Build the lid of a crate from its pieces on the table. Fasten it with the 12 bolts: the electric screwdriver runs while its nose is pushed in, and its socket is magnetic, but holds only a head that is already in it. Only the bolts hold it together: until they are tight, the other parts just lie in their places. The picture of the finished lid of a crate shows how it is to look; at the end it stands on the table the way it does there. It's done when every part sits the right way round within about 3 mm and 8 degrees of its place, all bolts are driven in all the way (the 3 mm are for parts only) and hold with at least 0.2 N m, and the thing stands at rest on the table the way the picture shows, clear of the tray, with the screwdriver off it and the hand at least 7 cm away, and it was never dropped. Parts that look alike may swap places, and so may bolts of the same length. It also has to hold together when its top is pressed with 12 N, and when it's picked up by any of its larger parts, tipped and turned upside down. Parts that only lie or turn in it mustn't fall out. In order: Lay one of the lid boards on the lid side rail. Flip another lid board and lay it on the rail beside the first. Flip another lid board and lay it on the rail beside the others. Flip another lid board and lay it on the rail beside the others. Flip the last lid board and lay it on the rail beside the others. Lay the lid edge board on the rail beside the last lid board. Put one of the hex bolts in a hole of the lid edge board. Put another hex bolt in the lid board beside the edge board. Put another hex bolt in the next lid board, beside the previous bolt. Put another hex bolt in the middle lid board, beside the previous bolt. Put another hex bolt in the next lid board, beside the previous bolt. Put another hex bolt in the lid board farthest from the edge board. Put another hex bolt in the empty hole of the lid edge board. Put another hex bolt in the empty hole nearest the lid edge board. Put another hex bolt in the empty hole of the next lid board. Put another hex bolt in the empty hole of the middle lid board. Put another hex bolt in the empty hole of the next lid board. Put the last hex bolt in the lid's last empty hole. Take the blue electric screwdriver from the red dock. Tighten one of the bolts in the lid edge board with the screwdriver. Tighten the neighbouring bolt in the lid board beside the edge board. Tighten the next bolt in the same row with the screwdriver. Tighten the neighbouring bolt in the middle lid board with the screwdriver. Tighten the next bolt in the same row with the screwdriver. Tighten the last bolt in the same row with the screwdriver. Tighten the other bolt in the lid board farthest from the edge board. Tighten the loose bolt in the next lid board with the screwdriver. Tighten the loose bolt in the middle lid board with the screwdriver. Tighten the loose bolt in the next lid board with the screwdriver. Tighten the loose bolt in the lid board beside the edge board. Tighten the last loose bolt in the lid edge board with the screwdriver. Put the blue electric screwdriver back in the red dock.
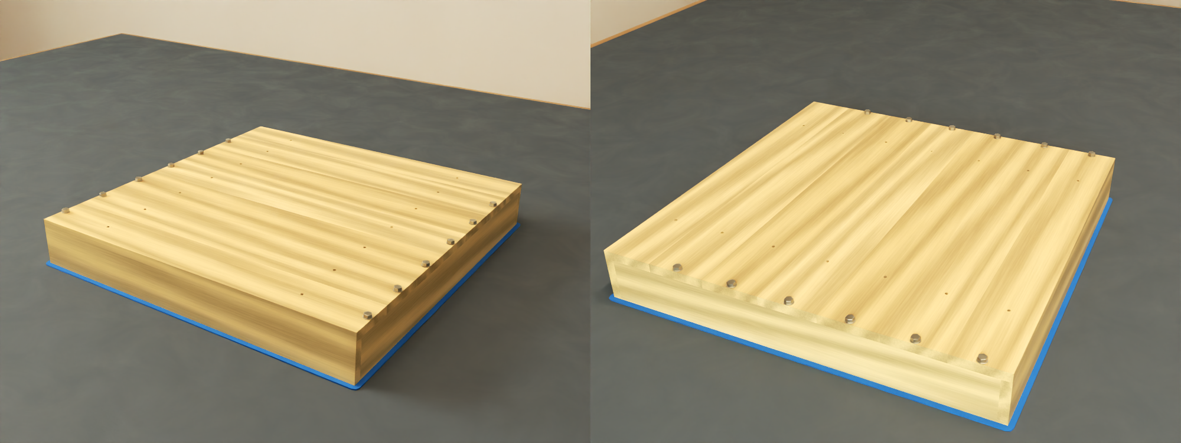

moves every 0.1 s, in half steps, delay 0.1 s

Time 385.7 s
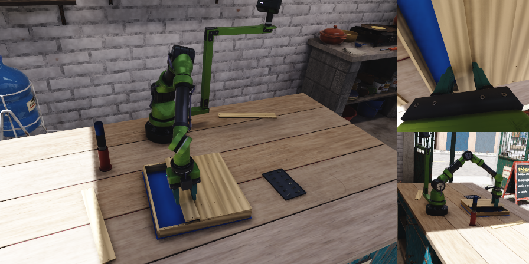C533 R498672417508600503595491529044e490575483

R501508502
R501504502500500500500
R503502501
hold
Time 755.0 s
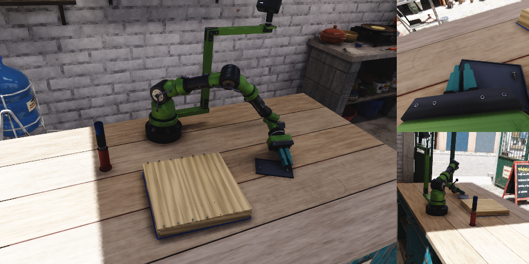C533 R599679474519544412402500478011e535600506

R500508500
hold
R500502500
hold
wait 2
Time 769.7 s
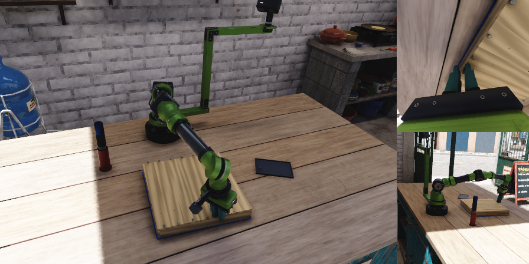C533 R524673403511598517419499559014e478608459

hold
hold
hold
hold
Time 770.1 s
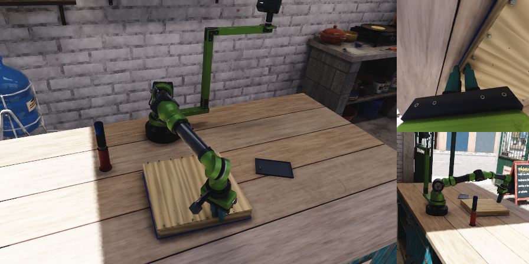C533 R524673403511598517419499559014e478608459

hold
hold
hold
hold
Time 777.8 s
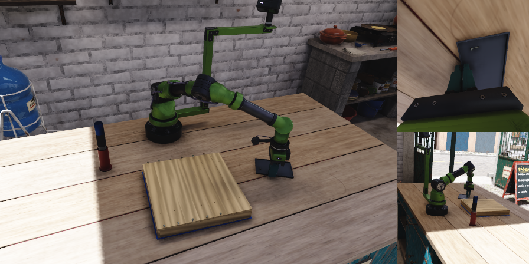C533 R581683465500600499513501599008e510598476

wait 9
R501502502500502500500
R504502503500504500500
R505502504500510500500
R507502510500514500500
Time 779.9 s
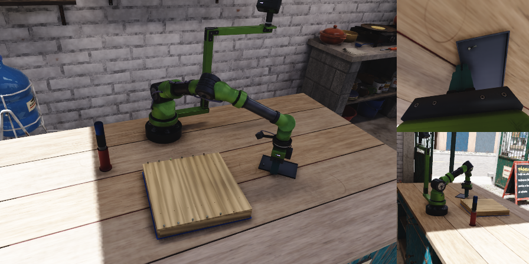C533 R585684470499600499540501592003e513598479

R507502510
R506500508502508499500
hold
hold
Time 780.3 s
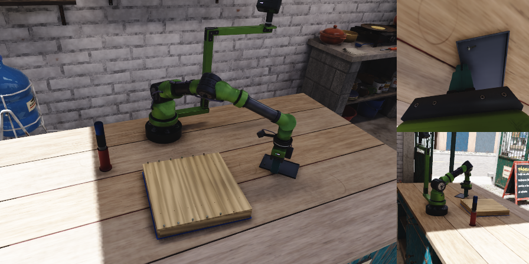C533 R585684471499600500545501590003e514598479

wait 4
R504500503501502497514
R504500503501502497506
hold
hold
hold
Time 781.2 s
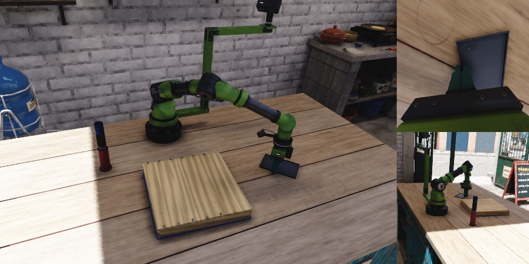C533 R586684472499600500545500589008e514598479

hold
hold
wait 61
R500494500
R498486501501502502500
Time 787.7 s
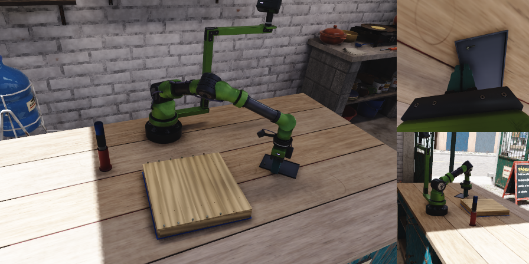C533 R586684472500600500546500589008e514598479

R497476499508510502500
R496472500515518503506
R491472500522528504500
R489474501529536507500
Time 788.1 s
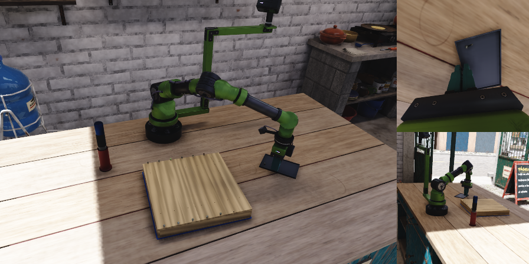C533 R585679472499600506552496585008e513597479

R488482499534540509500
R487490500537542510497e489532474
R487494500535542511500
R487498500536542512500
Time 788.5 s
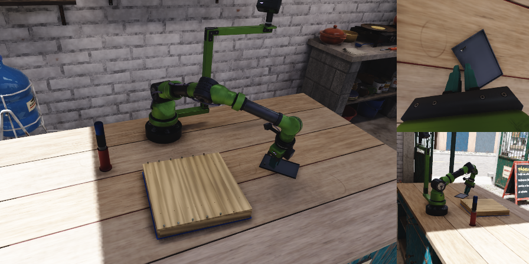C533 R583675472498595530575481564014e511601475

R488500499537542514500
R487500498537540514500
R487500498537538514500
R489500497538538516500
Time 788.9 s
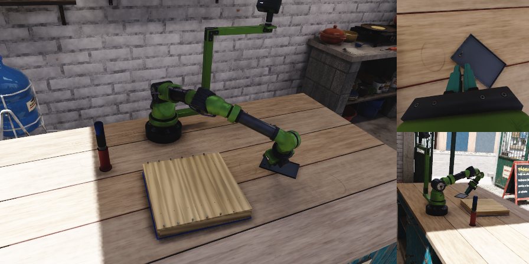C533 R580674472503583555592477531011e509609471

R489502497539538518500
R489502497541536517500
R489502497541532517500
R491504496539530518500
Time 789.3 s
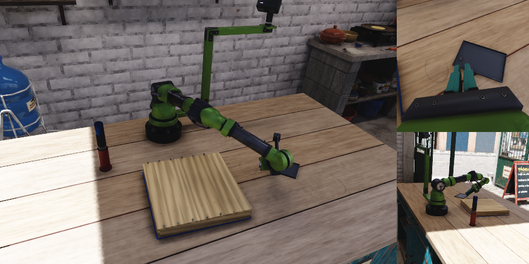C533 R578675471512565575599485497011e507617467

R494508497533524514500
R494510497524516510500
R497510499513510507500
R500508500505504502500
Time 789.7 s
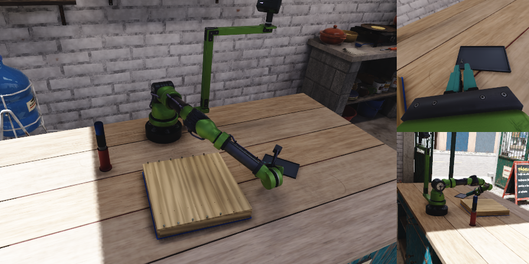C533 R576676470521547586597499477011e505625465

hold
R500502500500500500500
hold
hold
hold
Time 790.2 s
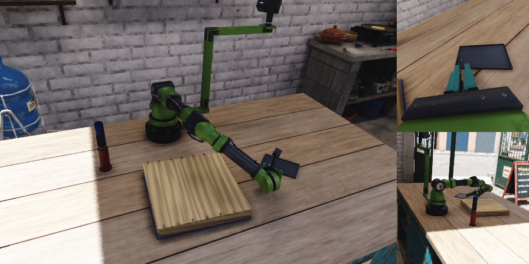C533 R576677470522545587597500475011e504627465

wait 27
R500500509e494502497
R502500521500498500500
R504500537500496500500
R508498553500496500500
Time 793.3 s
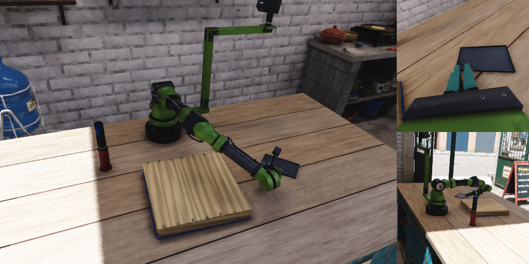C533 R576677473521545587597500476011e503626464

R508502550500496500500
R504506534
R503510519500498500500
R501510506
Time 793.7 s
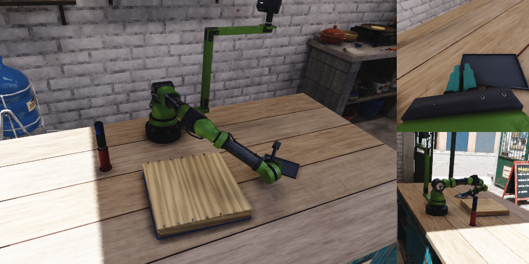C533 R578678482519545587598500479011e502623464

R503510501
R506506499
R506502499
R508500498
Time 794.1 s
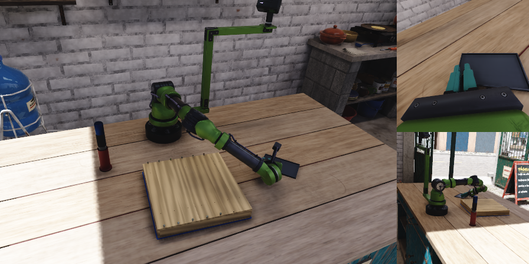C533 R579680483518545588598500479011e503624464

R507498496
R504496498
R500494496
R498488488
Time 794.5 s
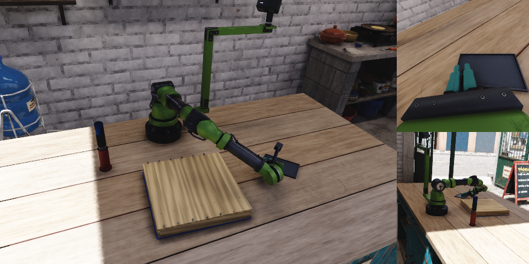C533 R580679482518545588598500479011e504625465

R494488472
R487494455
R486498448
R488498456
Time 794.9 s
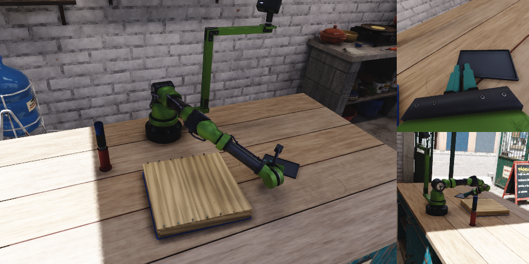C533 R578677474519545587598500479011e505626465

R492500472
hold
hold
hold
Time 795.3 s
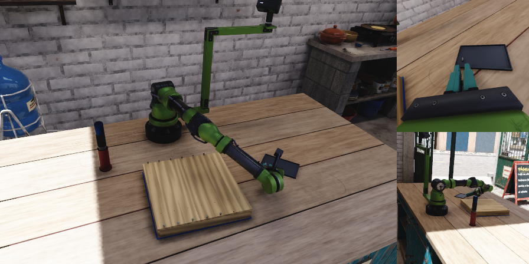C533 R576677470518545588598500479011e508629466

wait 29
R504500512
R506500528500502500500
R508500545
R510502553500504500500e473478487
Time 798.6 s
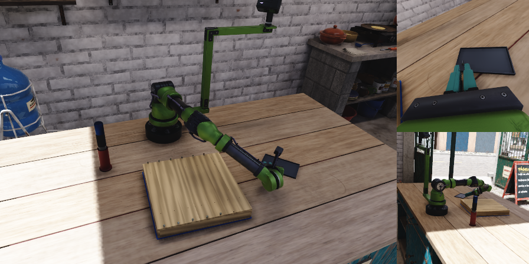C533 R577677474519545587598500479011e506627465

R509506547
R506510533
R503514519
R501514506
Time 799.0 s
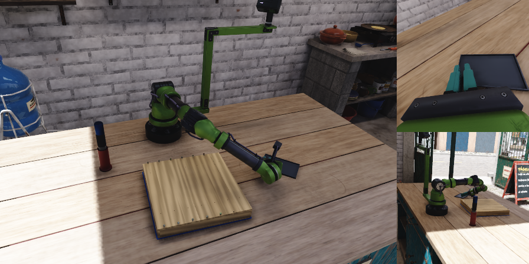C533 R579679483520545587597500477011e502624464

R500510500
R499506498
R500504500
hold
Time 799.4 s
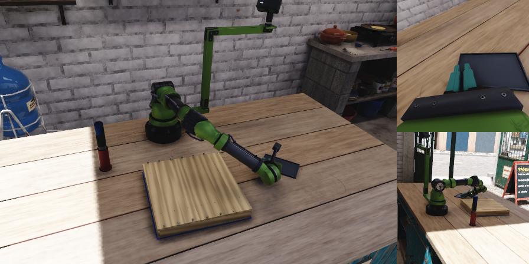C533 R579681483520544587597500477011e502625464

hold
hold
hold
R499504498498502501489
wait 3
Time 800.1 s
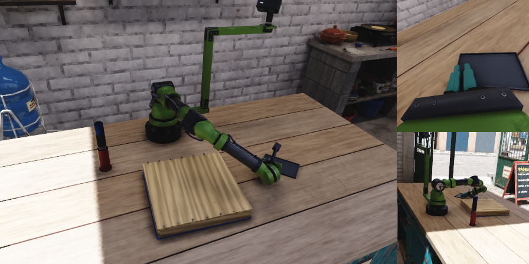C533 R579681483521544587597500476011e502625464

hold
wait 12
R498502501
R497496499
R494484494496500502500
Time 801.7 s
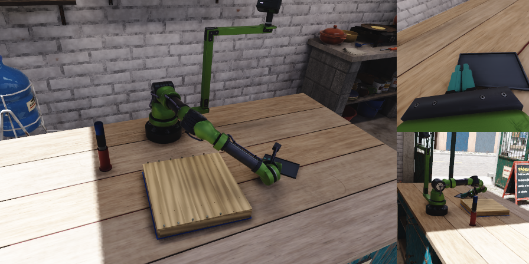C533 R579681483521545587597500476006e502625463

R491468482491500505500
R483458468485502506500
R472452452477504508500
R464454437470506512500
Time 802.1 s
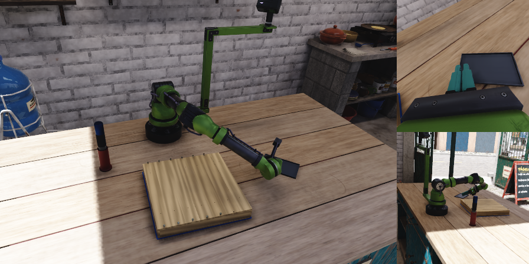C533 R577675479521551584597501475006e500618463

R458462425464508513500
R453474416460508514500e473440510
R452486410459508517500
R451494408458510518500
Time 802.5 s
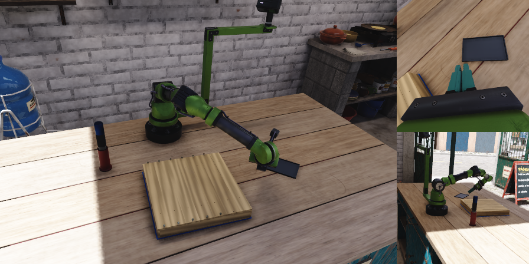C533 R568666464519573566595503469006e494603465

R449498409457510516500
R448500407457510516500
R448500407458510518500
R449500409456510519500
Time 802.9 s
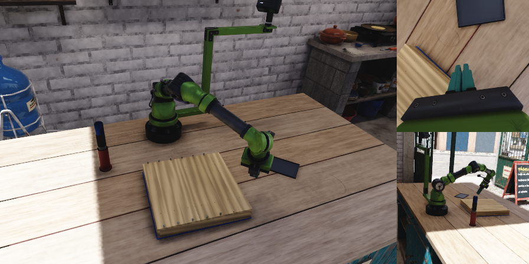C533 R557666443513592538592504461006e491594469

R449500409456510519500e495480512
R448500410458510520500
R448502410460510519500
R454502418464508517500
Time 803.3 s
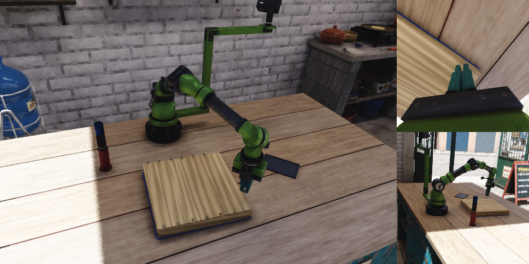C533 R545666423500600507588503453006e490589471

R463504436471506513500
R475506457478504510500
R488506477487502505500
R495506491
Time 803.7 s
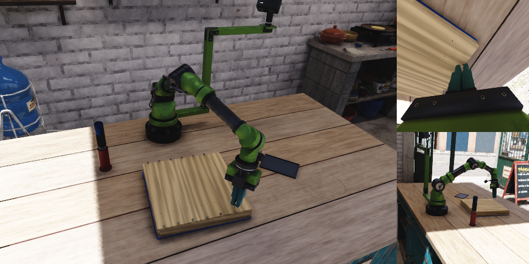C533 R537666409490598485586501448006e491589472

hold
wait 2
R500500500
hold
hold
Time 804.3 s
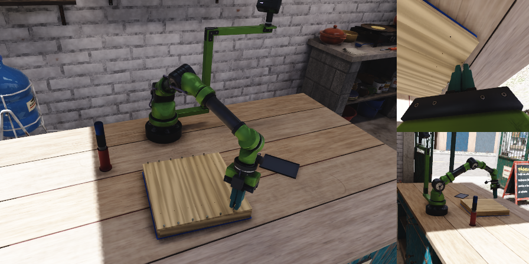C533 R537667408489598482585500448006e491589472

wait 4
R502504504
R505508509
R508512511
R507514510
R503514505
